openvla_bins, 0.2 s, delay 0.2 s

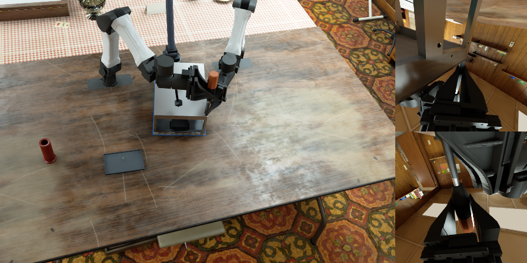R 47 -143 1491, 99 8 6, 2 -77 64, 36. L 38 -79 1572, -45 74 -51, 89 40 -21, 9. Camera 2071, 9 -62 -78

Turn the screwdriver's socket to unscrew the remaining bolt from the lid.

128 128 128 128 128 128 88 128 128 128 128 128 127 0
